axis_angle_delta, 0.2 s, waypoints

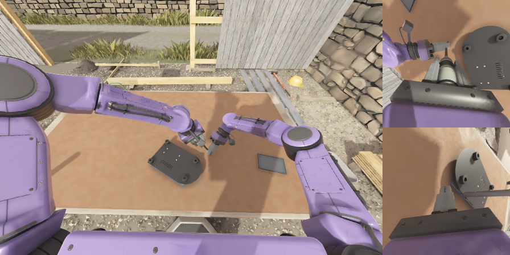R 499 -95 58, -48 49 -73, -27 71 65, 2. L 470 -27 217, 18 -38 -91, -39 82 -42, 34. Base. Camera 128 2 726, 64 1 -77, 2 -100 0

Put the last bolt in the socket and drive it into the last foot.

right position: 0.1 -0.2 0.4; rotation: -0.25 0.56 -0.79 29.2; gripper: 0.0
left position: -0.1 0.0 0.1; gripper: 1.0
base: 0.0 0.0 0.0
